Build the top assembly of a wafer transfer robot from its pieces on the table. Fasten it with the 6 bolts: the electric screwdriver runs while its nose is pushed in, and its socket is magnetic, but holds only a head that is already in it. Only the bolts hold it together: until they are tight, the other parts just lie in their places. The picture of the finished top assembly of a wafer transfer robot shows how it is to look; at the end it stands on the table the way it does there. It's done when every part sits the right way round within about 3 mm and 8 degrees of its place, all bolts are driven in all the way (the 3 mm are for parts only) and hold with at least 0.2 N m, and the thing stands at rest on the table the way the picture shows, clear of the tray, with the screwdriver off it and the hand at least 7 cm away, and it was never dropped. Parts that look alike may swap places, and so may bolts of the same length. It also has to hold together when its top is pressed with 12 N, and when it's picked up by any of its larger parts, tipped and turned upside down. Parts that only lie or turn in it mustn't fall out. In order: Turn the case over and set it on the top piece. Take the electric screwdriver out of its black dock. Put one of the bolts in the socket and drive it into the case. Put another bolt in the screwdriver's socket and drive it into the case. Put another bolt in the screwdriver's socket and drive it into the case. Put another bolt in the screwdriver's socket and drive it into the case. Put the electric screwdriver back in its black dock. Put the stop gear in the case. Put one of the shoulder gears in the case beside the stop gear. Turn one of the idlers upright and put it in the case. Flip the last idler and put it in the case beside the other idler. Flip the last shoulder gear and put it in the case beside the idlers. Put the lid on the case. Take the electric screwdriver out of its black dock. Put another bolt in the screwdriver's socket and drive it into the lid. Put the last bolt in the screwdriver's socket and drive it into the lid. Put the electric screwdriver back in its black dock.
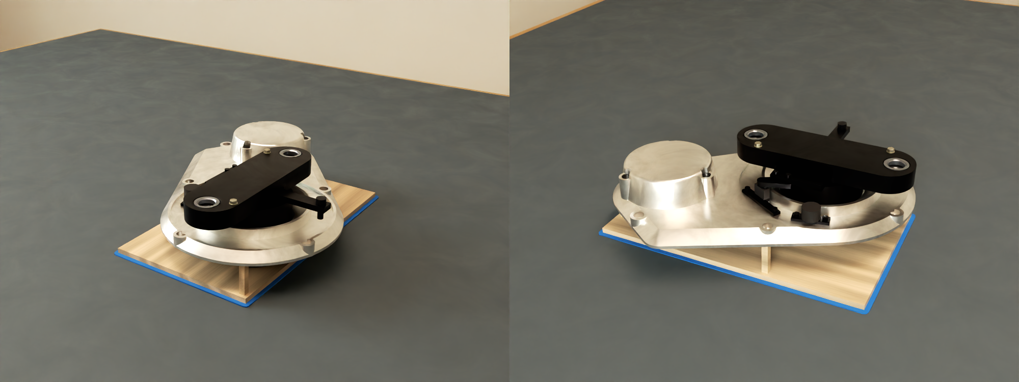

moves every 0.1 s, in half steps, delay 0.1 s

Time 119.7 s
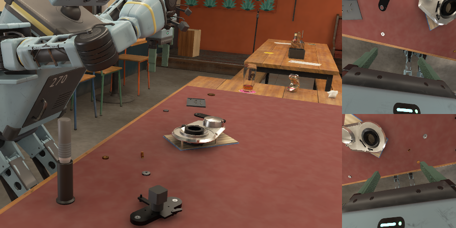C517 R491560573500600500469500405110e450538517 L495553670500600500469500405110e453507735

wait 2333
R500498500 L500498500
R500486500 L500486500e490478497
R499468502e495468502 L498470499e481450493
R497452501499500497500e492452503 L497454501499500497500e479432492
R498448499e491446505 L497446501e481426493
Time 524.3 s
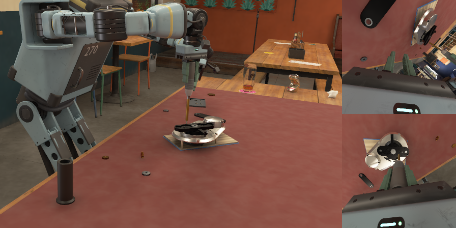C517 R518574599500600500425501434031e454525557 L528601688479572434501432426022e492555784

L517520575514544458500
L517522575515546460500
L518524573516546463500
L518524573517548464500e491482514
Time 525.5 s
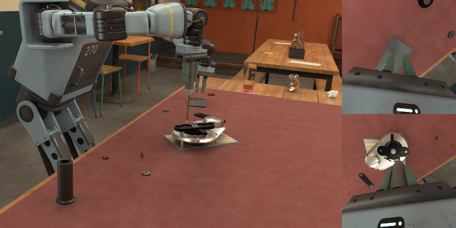C517 R518574599500600500425501434031e453525557 L540617737495599485402492480022e485549794

L514530562521548488500
L509534545514532494500
L505534527508518497500
L502530510504508497500
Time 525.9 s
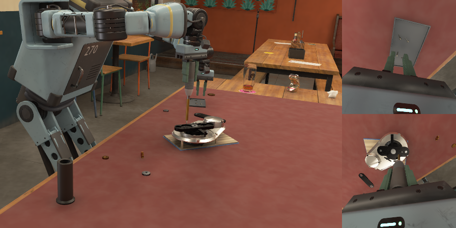C517 R518574599500600500425501434031e453525557 L542624749499600499401499510022e483549795

L501520503
hold
hold
hold
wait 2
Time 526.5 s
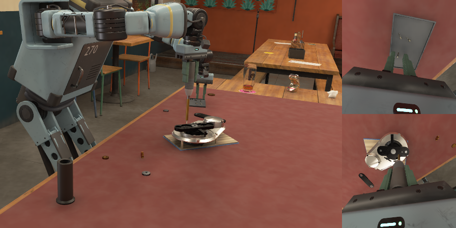C517 R518574599500600500425501434031e453525557 L543627750500600500401500512022e483551794

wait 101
R500502500
R500506500
R499506502
R499506502
R499506502
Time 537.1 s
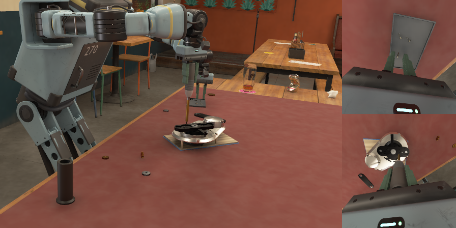C517 R518575599500600500425501434031e453526557 L543627750500600500401500512022e483551794

R498506499
hold
R500502500
R499502502
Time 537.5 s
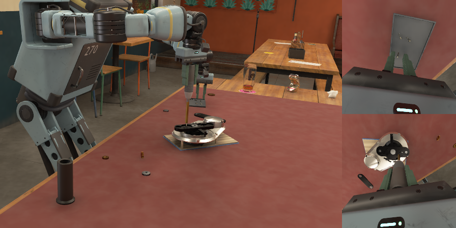C517 R518577599500600500425501434031e453527556 L543627750500600500401500512022e483551794

R500504500
R500506500
R500506500
R500506500
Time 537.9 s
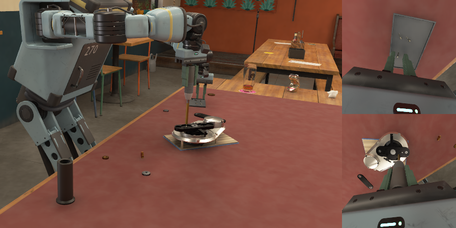C517 R518578599500600500425501434031e453528556 L543627750500600500401500512022e483551794

R500506500
hold
hold
hold
hold
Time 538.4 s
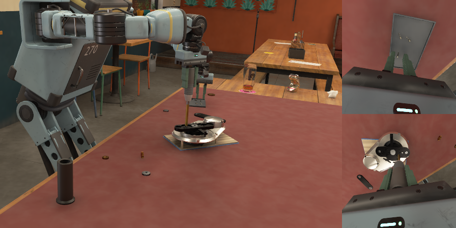C517 R518579599500600500425500434031e453528556 L543627750500600500401500512022e483551794

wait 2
R500504500
R500508500
R500510500
R500510500
R500510500
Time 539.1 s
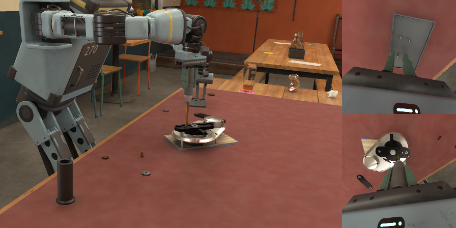C517 R518580599500600500425501434031e453528556 L542627750500600500401500512022e483551794

R500510500
hold
hold
L501500498
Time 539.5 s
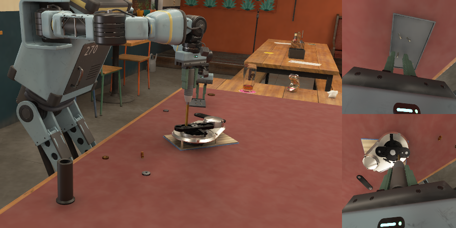C517 R518580599501600500425500434031e453528556 L542627750500600500401500512022e483551794

hold
Re503538499 Le504494500
R500510500
hold
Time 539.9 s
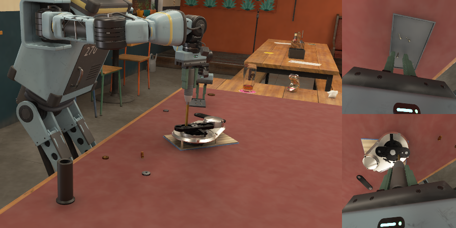C517 R518581599500600500425500434031e454533556 L542628749500600500401500512022e484550794

hold
R500512500
hold
hold
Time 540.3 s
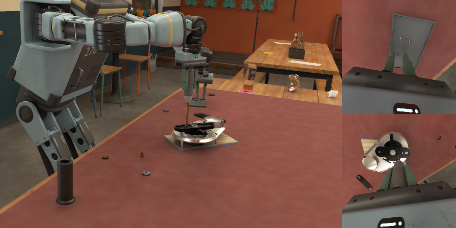C517 R518581599501600500425500434031e454533556 L542627749500600500401500512022e484550794

R500510500
R500512500
hold
hold
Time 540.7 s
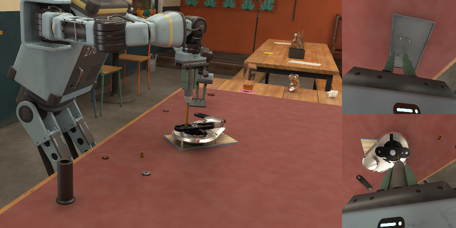C517 R518581599501600500425500434031e454533556 L542627749500600500401500512022e484550794

R500512500
L500500500500500500489
R500512500 L500502500
L502504501500502500500
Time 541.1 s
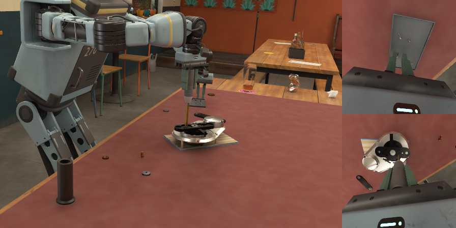C517 R518581599500600500425500434031e454533556 L542627749500600500401500512011e484550794

R500514500 L503508499
L503510499500502500500
L502510501502504501500
L502510501
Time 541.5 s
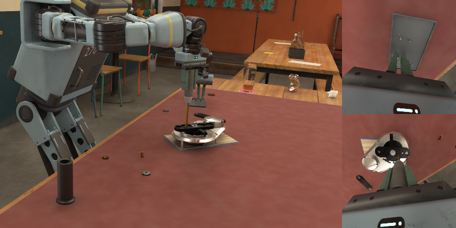C517 R518581599501600500425500434031e454533556 L543629750500600500401500514011e484551794

L501510498
L501510498
L502508501
L502508501
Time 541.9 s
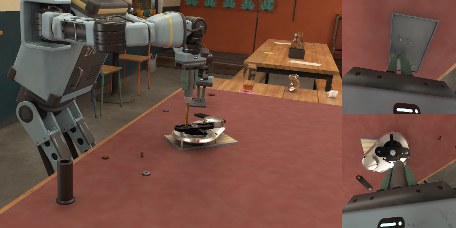C517 R518581599500600500425500434031e454533556 L543631750500600500401500515011e485551793

L501508498
L501508498
L502506501
L500500500
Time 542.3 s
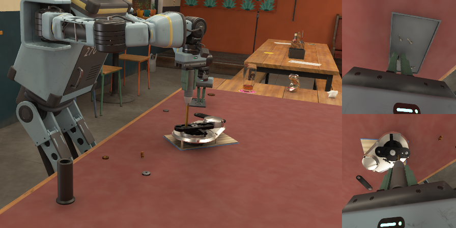C517 R518581599501600500425500434031e454533556 L543632750500600500401500515011e485552793

R500512500
hold
hold
hold
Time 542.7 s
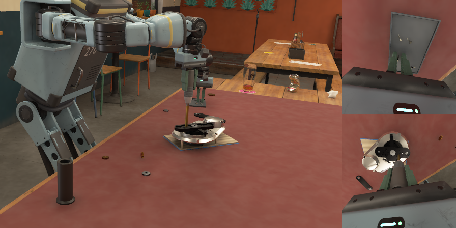C517 R518581599501600500426500433031e454533556 L543632750500600500401500515011e485552793

hold
L503500499500500500489
R500512500
hold
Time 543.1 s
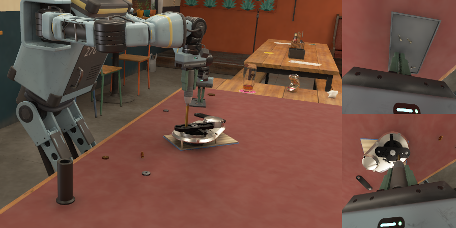C517 R518581599501600500425500434031e454533556 L543632750500600500401500515002e485552793

R500514500
hold
hold
hold
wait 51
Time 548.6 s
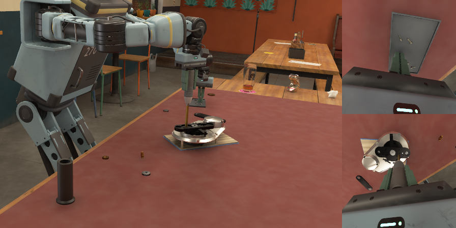C517 R518581599500600500425500434031e454533556 L543632749500600500401500515002e485552793

hold
hold
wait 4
R500508500 L500492500
R500502500 L501478498
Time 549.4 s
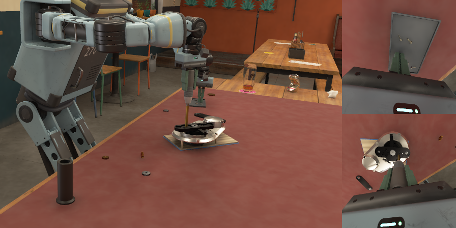C517 R518581599500600500425500434031e454533556 L543632749500600500401500515002e485552793

R498492499 L498464486495490502500
R498482499 L493458468488476506500
R499464502 L489462450482460509500
R500440504 L484468437479450512500
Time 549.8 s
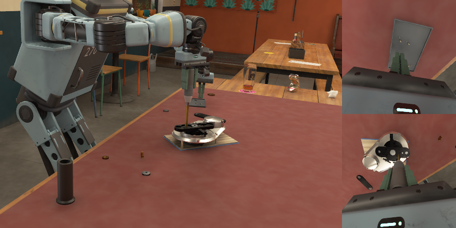C517 R518580599501600500425501434031e454533556 L542625746499600496400499506002e484550794

R497434525 L482472431477444515500
R495432551 L482472427477444520500
R493434570 L481474429478444523500
R490438575e526460539 L481474429479444525500
